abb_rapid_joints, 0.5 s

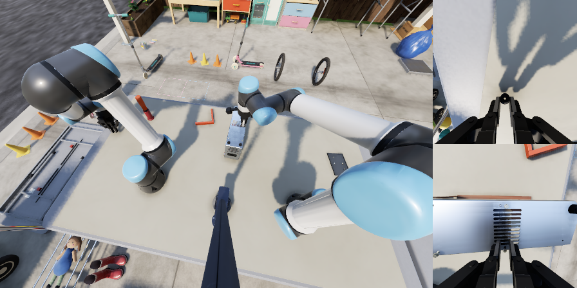R joints 34 5 109 117 98 126, 424 -51 196, 13 -9 -99, 99 -3 13, 14. L joints -63 20 114 120 105 -46, 335 801 37, -34 -10 -93, 26 -97 1, 15. Camera -95 12 846, 48 9 -87, 18 -98 0
T_ROB_R: MoveAbsJ [34.3,4.8,109.2,117.4,98.2,125.9], vmax, fine, tool0;
T_ROB_R: g_MoveTo 14.0;
T_ROB_L: MoveAbsJ [-63.0,20.3,114.4,120.4,105.2,-46.0], vmax, fine, tool0;
T_ROB_L: g_MoveTo 15.2;

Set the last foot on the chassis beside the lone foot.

T_ROB_L: MoveAbsJ [-70.2,14.0,125.8,138.1,92.5,-55.1], vmax, fine, tool0;
T_ROB_L: g_MoveTo 0.0;
